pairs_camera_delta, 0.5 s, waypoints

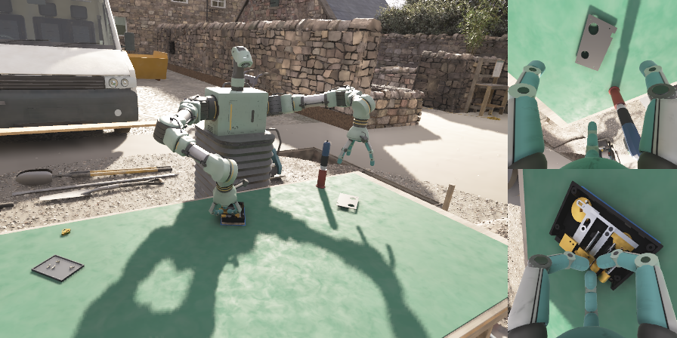R -111 166 1303, -5 68 73, 9 73 -68, 15, tips 0 -14 130, 15 7 131, -15 6 131. L 443 -46 1490, -7 93 36, -86 12 -49, 142, tips 0 82 147, 71 -41 147, -71 -41 147. Base. Camera 650, 7 -93 -35

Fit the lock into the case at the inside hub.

R: position x=+0 y=+2 z=+1 rotation rx=-3.1 ry=+0.3 rz=-1.3 grip=-15 thumb thumb_x=+0 thumb_y=+0 thumb_z=+0 index index_x=-5 index_y=-1 index_z=-2 middle middle_x=+5 middle_y=+0 middle_z=-2 | L: position x=+0 y=+0 z=+0 | base forward=+0 left=+0 turn_left=+0.0
